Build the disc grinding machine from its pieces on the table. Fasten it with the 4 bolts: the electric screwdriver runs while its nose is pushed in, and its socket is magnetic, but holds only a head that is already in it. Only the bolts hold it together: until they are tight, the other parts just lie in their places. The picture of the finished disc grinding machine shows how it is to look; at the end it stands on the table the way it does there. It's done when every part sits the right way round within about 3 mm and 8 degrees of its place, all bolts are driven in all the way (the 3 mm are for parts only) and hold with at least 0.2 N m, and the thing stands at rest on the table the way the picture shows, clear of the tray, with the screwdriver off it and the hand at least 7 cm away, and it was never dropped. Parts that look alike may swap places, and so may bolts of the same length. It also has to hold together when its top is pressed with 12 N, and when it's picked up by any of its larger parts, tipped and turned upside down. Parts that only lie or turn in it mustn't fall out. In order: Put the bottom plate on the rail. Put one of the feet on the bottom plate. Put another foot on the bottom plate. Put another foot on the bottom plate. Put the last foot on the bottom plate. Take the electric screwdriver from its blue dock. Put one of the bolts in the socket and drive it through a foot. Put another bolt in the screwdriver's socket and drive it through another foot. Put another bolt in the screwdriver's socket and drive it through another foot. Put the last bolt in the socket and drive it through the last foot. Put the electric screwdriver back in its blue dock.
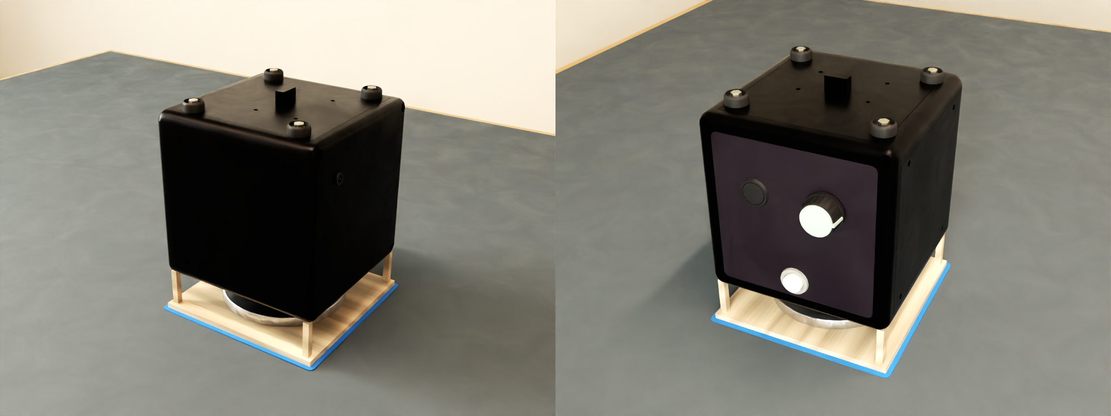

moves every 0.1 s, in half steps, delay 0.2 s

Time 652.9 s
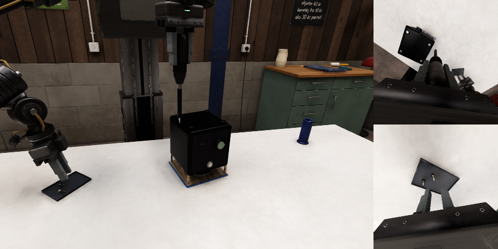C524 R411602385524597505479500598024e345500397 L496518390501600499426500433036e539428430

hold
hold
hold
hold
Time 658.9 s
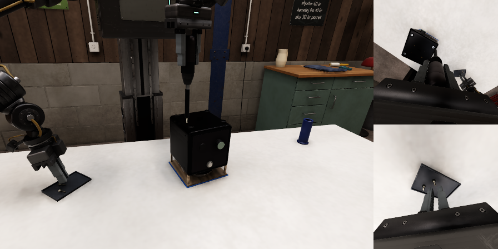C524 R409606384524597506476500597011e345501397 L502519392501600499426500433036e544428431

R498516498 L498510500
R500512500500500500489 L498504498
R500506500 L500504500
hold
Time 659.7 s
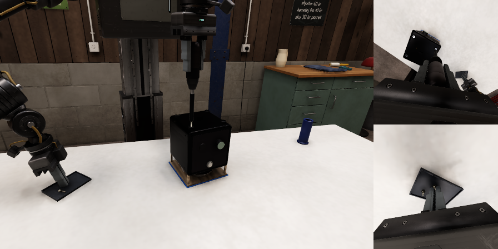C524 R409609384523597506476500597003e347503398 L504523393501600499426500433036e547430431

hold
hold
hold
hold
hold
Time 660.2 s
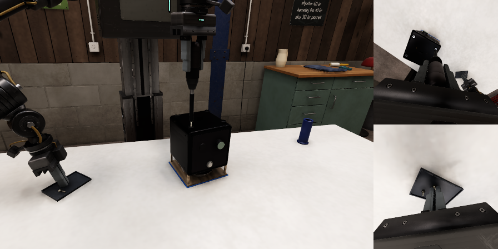C524 R408609384524597506476500597003e347503398 L504522393501600499426500433036e547430431

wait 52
L500500500
L500502500
L500504498
L500504500
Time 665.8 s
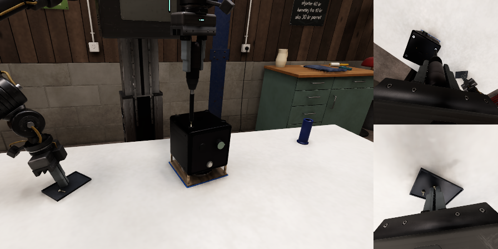C524 R408609384524597506476500597003e347503398 L504523393501600499426500433036e547431431

L500502500
L500502500
hold
L500502500
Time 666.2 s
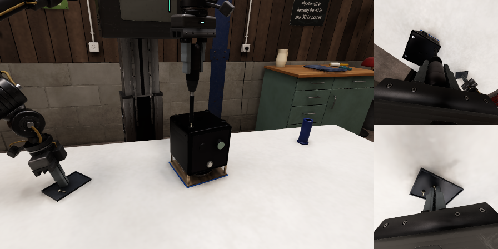C524 R408609384524597506476500597003e347503398 L504524393501600499426500433036e547431431

L500502502
L500504502
L500502502
L500502500
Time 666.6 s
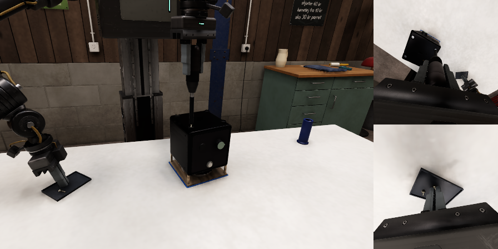C524 R408609384524597506476500597003e347503398 L504525393501600499426500433036e547432431

L500502500
L500504500
L500504500
L500504500
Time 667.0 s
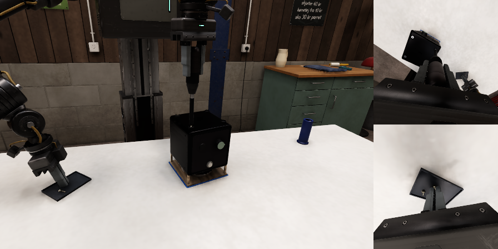C524 R408609384524597506476500597003e347503398 L504526393501600500426500433036e547433431

L500506500
L500508500
L500498500
hold
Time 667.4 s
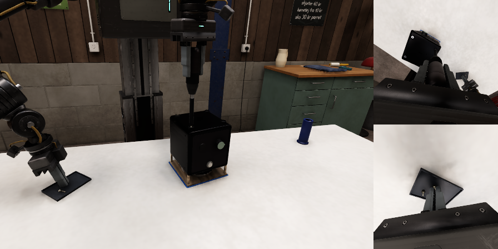C524 R408609384524597506476500597003e347503398 L504526393501600500426501433036e547433431

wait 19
L500500500
L500504500
L500506500
L500508500
L500508500
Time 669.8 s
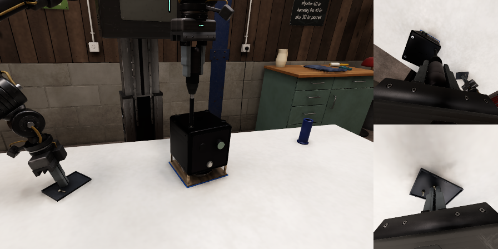C524 R408609384524597506476500597003e347503398 L504526393501600500426501433036e547433431

L500508500
L500508500
L502508500
L502510500
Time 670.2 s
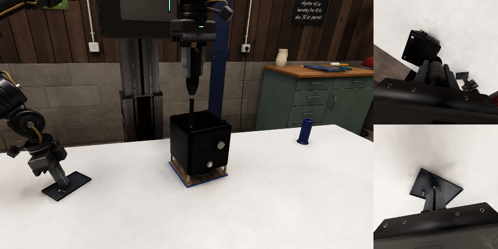C524 R408609384524597506476500597003e347503398 L504526393501600500426501433036e547433430

hold
hold
L500508500
hold
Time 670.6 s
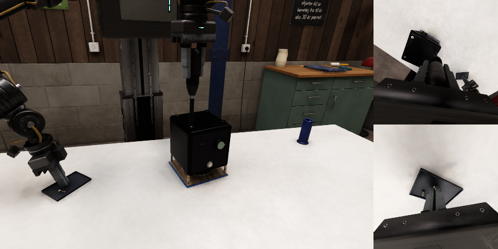C524 R408609384524597506476500597003e347503398 L504527393501600499426500433036e547434430

L500510500
hold
hold
hold
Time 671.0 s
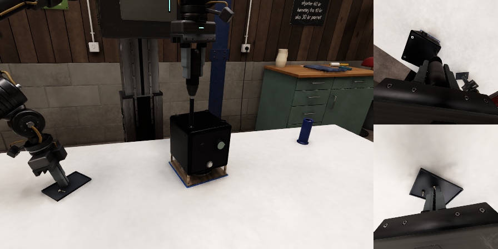C524 R408609384524597506476500597003e347503398 L504527393501600499426500433036e547434430

L500510500
hold
hold
L502510500
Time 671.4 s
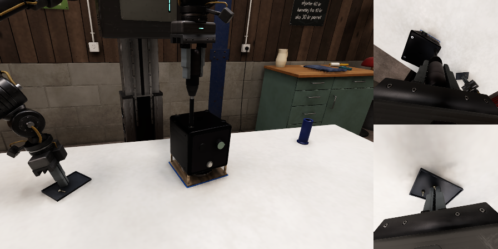C524 R408609384524597506476500597003e347503398 L504527393501600499426500433036e547434430

hold
hold
L500510500
hold
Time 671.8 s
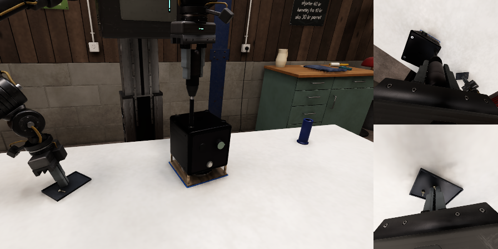C524 R408609384524597506476500597003e347503398 L504527393501600499426500433036e547434430

L500510500
hold
hold
L502510500
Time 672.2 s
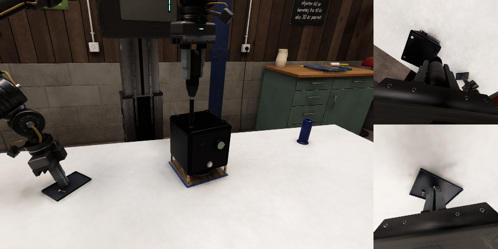C524 R408609384524597506476500597003e347503398 L504527393501600499426501433036e547434430

hold
L500510500
L500510500
hold
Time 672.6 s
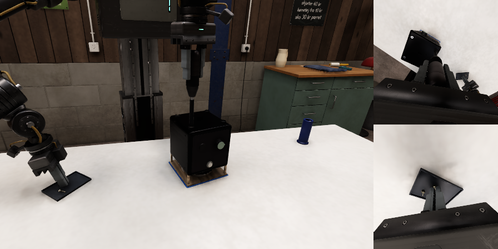C524 R408609384524597506476500597003e347503398 L504527393501600499426500433036e547434430

hold
L502510500
hold
L500510500
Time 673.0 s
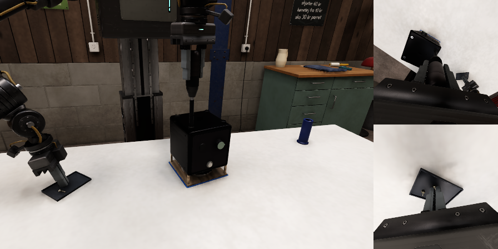C524 R408609384524597506476500597003e347503398 L504528393501600499426500433036e547434430

L500510500
hold
hold
hold
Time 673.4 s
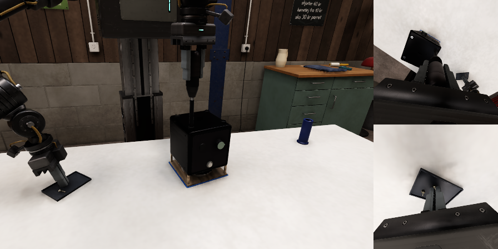C524 R408609384524597506476500597003e347503398 L504528393501600499426500433036e547434430

L500510500
hold
hold
hold
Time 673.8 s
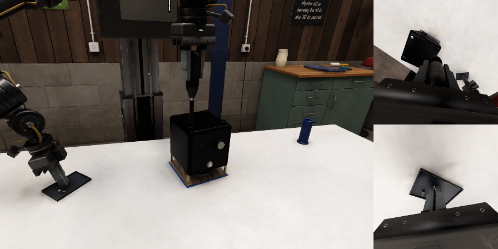C524 R408609384524597506476500597003e347503398 L504528393501600499426500433036e547435430

hold
hold
hold
Le533618486
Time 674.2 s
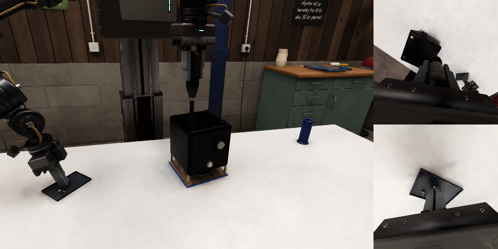C524 R408609384524597506476500597003e347503398 L504528393501600499426500432036e547435430

hold
L504512500
hold
hold
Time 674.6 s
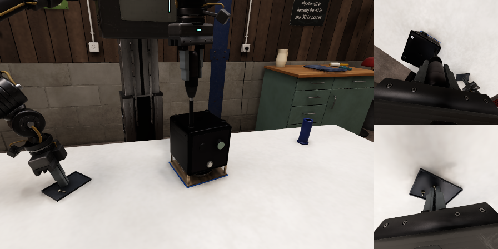C524 R408609385524597506476500597003e346503398 L504528393504600499426502433036e549447428

hold
hold
L500510498
hold
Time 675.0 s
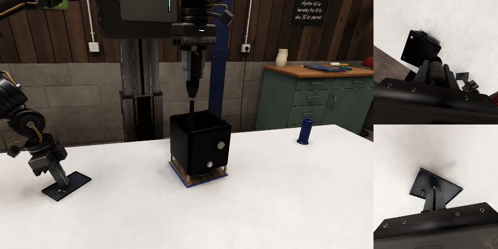C524 R408609384524597506476500597003e347503398 L504528393501600499426500433036e551449428

hold
hold
hold
hold
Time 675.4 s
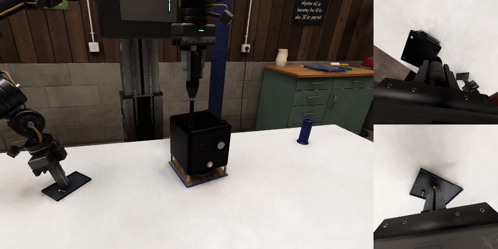C524 R408609384524597506476500597003e347503398 L504528393501600499426500433036e551449428

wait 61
R500496498 L500508500
R500484498 L500496500e502490502
R502470500498494500500 L500484498e500474504
R506460503496480496500 L500472498e497458506
R509456509493460495500 L500464502496502504500e509450513
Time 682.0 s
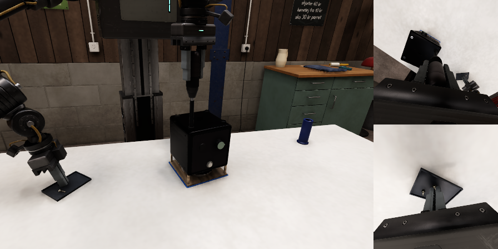C524 R408608384524597506476500597003e346503398 L504528393501600499426500433036e551448428

R513452513487434489500 L505458510494510515500e545452527
R522448518480414486500 L508466519491518527500e581470542
R528446519478404484500 L505474528486524540500
R534442519478404484500 L493484531481526546500
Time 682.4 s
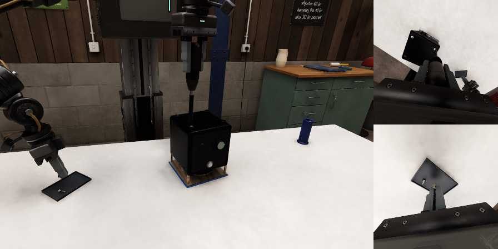C524 R410600385526596507454506588003e344498397 L504522393498600498424497435036e553440431

R538440516476406482500 L479494530479526546500
R540440516474406481500 L465506530477526547500
R542442516472406481500 L451516531475526545500
R544442515472406481500 L447528532471526545500
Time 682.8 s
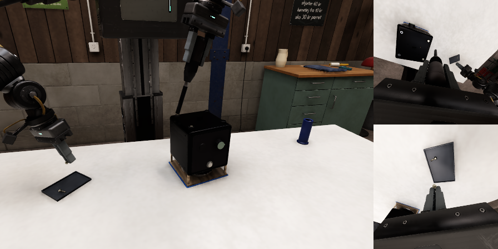C524 R416589389531595510412524541003e342492395 L504519398470595489419468450036e574444441

R548442515470406479500 L447540530469524546500e556614552
R550444513470408479500 L452548523469522546500
R551448511467408477500 L456556519466520544500
R551454509467410477500 L461556512470514535500
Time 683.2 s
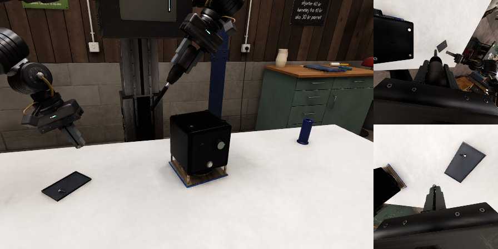C524 R424578392536592513411538477003e344489393 L494524404441578481427438472036e587463451

R549458507465410476500 L468544505480508524500
R547462505463410476500e522488478 L476526499489504513500
R543470506463410474500 L486512497
R541478504463412474500
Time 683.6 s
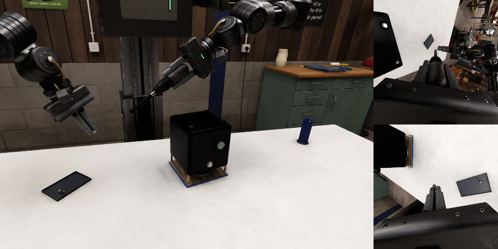C524 R434568394541590516448538423003e348486389 L486534407423558475442419493036e590484460

R538484502461416474500
R532492501465428477500
R524500503476448484500
R516506502487472491500
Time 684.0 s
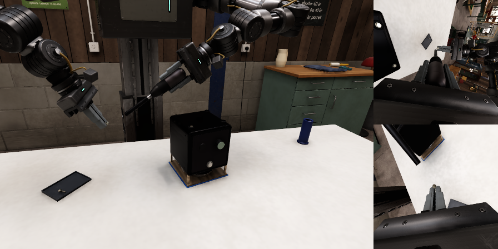C524 R442563394546587520507519402003e352485386 L485536406421556474443418494036e590487460

L500498500
R502502502498498498500
hold
hold
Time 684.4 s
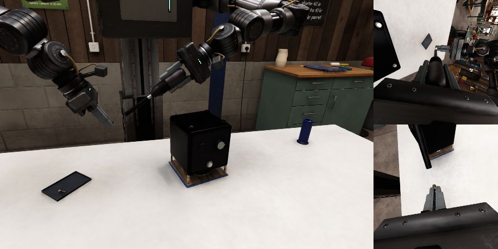C524 R446564395548585521532506405003e354487385 L485536406421556474443418494036e590487460

hold
hold
hold
hold
hold
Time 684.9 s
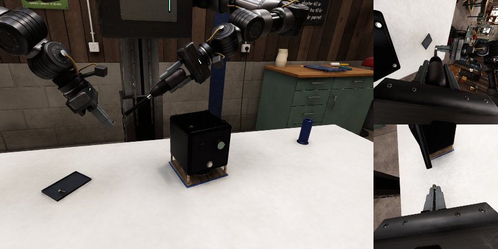C524 R446564395548585521532506405003e354487385 L485536406421556474443418494036e590487460

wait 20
L494502499
L483508496e486502485
L471514491
R500500500 L467516489
L471516491
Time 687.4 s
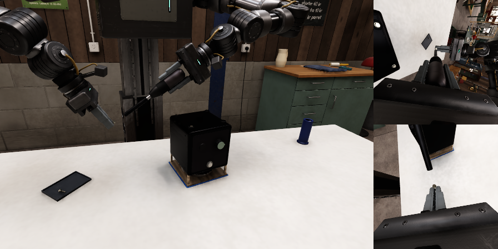C524 R446564395548585521532505405003e354487385 L483536406421556474443418494036e589488459

L481512496
R500498502 L492508499
L496508500
L496506500
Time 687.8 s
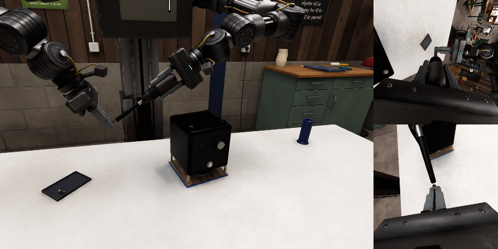C524 R446564395548585521532506405003e354487385 L478540404421556474443418494036e585490455

L494500501
L494496499
L494494497
L489490495502500496500
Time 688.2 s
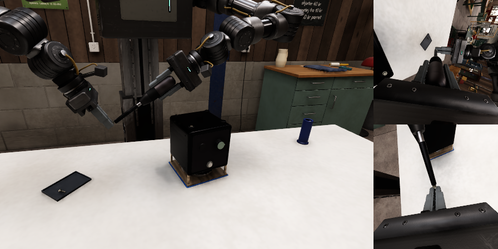C524 R445564395548585521532506405003e354486385 L477541404421556474444418494036e584491455

L485480494506502483500
L477470490509502473500
L470468487511502467500
L468470487511502467500
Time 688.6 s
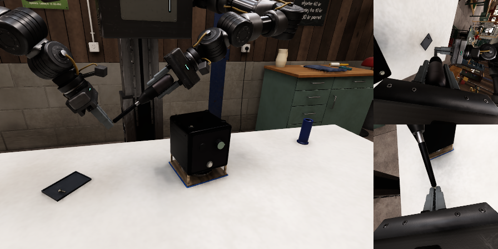C524 R446564395547586521532506405003e354486385 L476539403424560476440420493036e582488451

L468472487511502467500
L475476491516492476500
L487486495525472491500
L496494500533454505500
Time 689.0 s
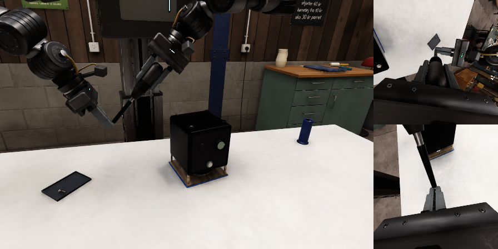C524 R445564395548585521532505405003e354486385 L470533400439577483423437489036e569471437

L502498502535446508500
L502498502535444510500e498510500
L498498502537444510500
L496500500537444510500
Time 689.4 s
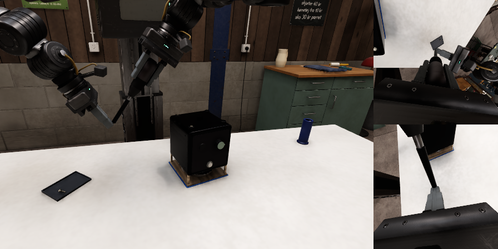C524 R446564395548585521532506405000e354487385 L468532400445582485429444458036e563469434

L496500500537446510500
L498498500535446510500
L500498502535444510500
L500498502537444510500
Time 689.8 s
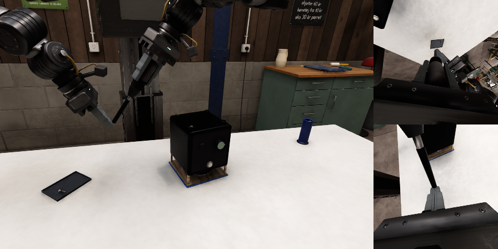C524 R445564395548585521532505405000e354486385 L468532400445582485455456423036e563471434

L500498502537444510500
L498498500531454507500
L498498500517474504500
hold
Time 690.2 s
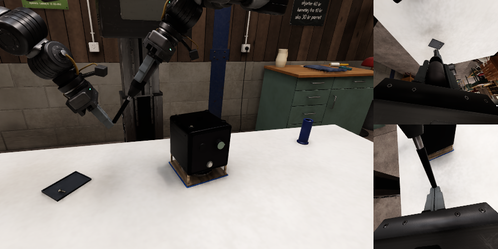C524 R446564395548585521532505405001e354486385 L468532400446583485489476404036e562474434

hold
hold
L500500500500500500500
L500500500
